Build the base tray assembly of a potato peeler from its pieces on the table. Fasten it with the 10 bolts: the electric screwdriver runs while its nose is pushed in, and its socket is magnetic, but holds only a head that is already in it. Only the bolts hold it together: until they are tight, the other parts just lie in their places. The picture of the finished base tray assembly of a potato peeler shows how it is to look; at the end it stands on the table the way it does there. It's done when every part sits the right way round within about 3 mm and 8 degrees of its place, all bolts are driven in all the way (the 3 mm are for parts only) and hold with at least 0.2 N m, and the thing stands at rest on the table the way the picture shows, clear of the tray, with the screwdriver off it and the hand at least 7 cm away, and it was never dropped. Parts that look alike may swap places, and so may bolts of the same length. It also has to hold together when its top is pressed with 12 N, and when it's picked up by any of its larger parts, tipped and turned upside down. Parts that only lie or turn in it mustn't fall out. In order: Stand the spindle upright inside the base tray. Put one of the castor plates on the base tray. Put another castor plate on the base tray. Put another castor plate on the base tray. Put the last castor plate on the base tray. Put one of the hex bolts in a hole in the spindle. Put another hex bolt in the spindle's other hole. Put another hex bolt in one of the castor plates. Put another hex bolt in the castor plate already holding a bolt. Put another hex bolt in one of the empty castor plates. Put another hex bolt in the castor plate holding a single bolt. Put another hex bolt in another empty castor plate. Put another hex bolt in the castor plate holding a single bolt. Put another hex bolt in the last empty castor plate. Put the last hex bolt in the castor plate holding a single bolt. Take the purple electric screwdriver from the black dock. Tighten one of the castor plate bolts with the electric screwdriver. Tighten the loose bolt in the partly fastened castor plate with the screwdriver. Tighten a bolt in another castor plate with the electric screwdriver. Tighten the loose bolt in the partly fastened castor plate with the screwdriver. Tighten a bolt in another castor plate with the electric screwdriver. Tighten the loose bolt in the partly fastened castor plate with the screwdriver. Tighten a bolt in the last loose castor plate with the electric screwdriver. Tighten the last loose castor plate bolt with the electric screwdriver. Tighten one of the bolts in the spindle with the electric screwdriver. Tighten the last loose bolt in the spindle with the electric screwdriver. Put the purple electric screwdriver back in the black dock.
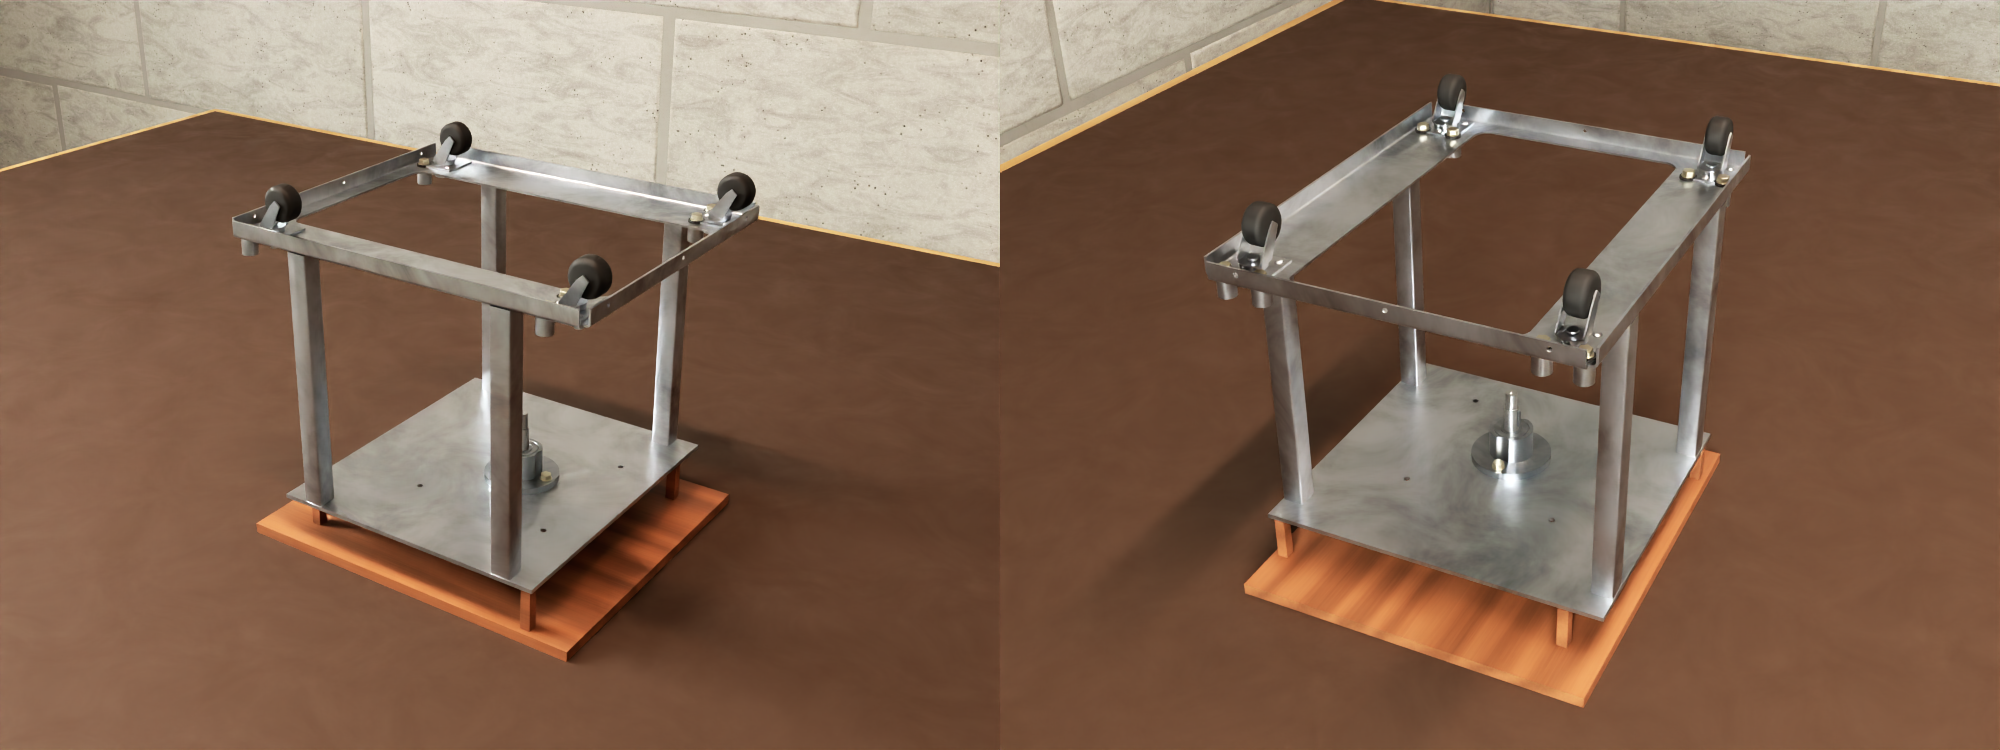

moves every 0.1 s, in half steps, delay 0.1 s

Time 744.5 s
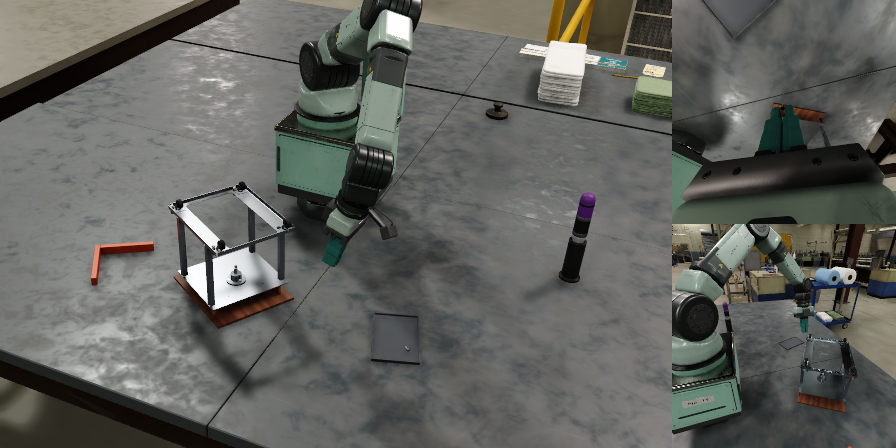C532 R505716568475596509454496411006e531609623

R447426550495530493500
R445434554493530490500
R442450556491530487500
R442468556488532484500
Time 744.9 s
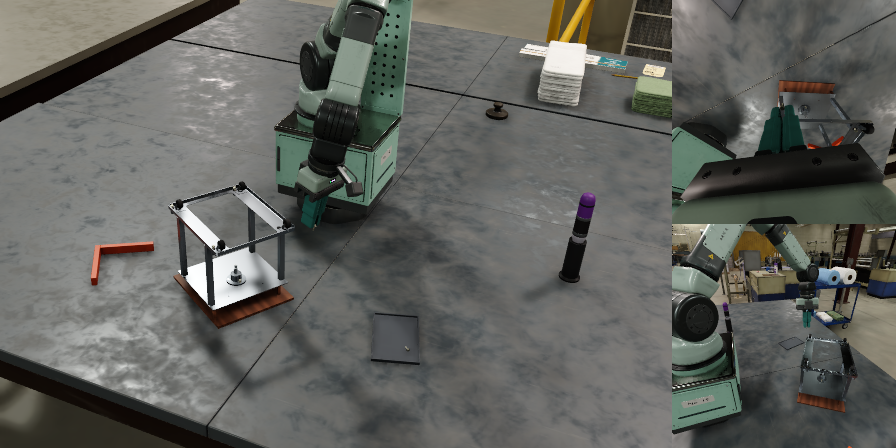C532 R494702579483598509436496424006e522594633

R445490554487532482500
R451512548487528482500
R467530533492518486500
R478536521496512491500
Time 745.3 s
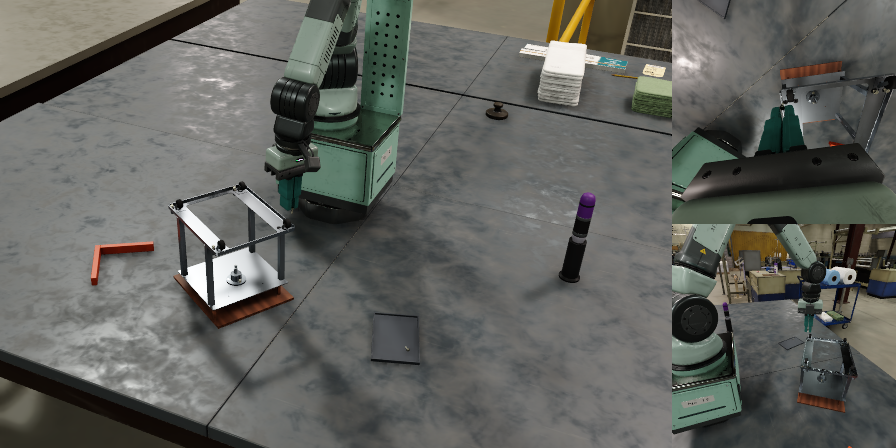C532 R483701590497600502420499439006e511586642

R490532510
R495522503499502498500
R500512500
hold
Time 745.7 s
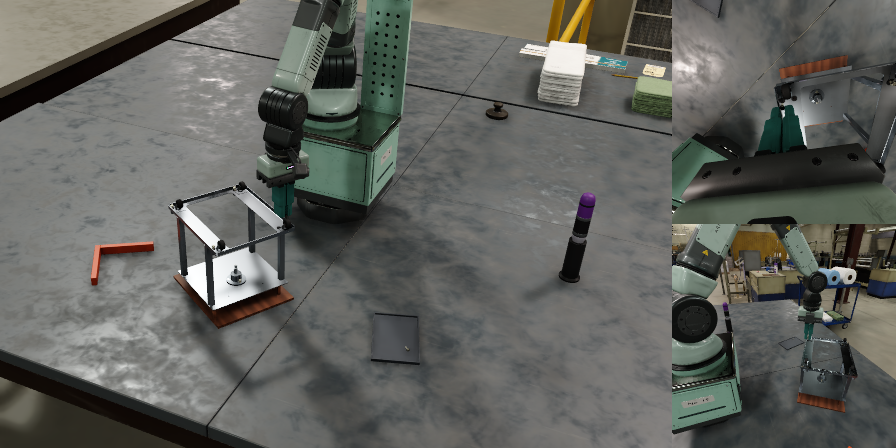C532 R481707591500600500418500442006e507587639

hold
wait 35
R500504500500500497500
R500508500
R500508500
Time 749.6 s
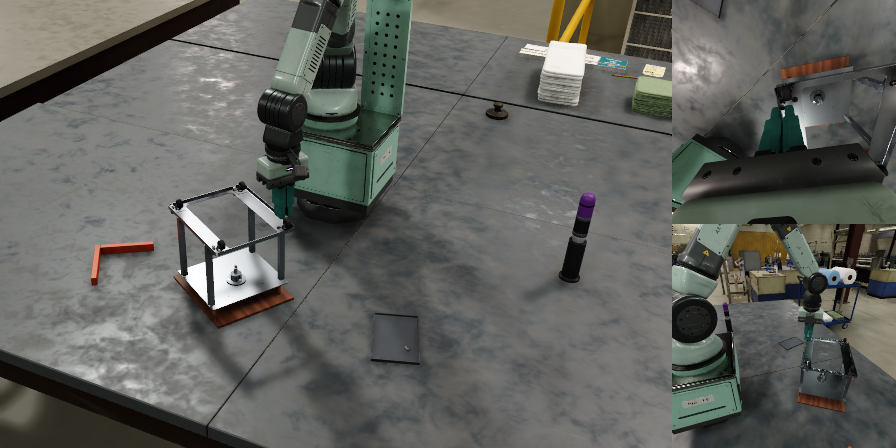C532 R481708591501600500418501442006e506587639

R501506502
hold
R502502499
hold
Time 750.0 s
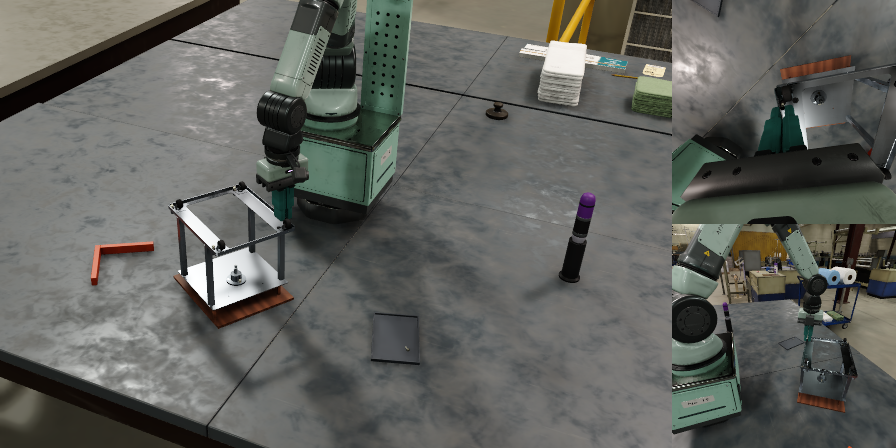C532 R481709592501600501418501442006e506588638

R500502500
hold
R500502500
R500502500
R500502500
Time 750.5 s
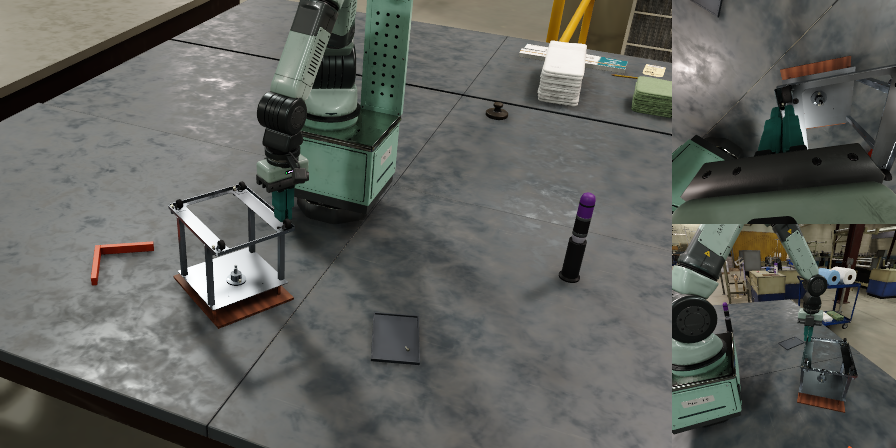C532 R481709591501600501418501442006e506588637

R500502500
R500504500
hold
R500502500
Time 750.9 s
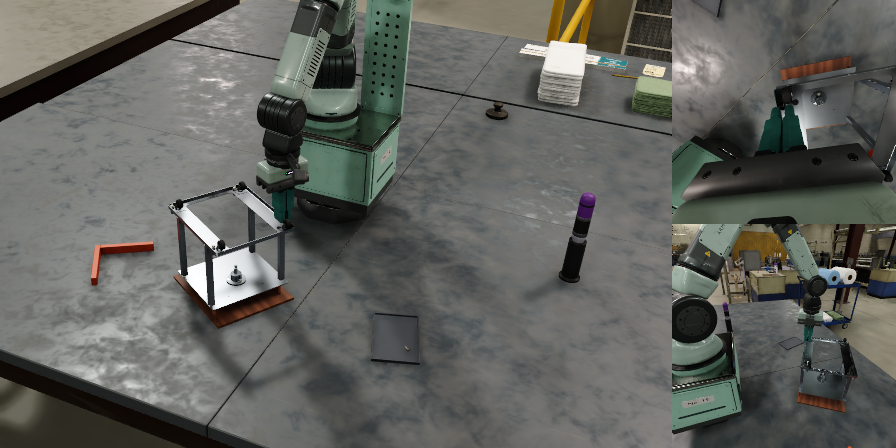C532 R481710591501600500418501442006e506588637

hold
hold
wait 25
R500500500500500500504
hold
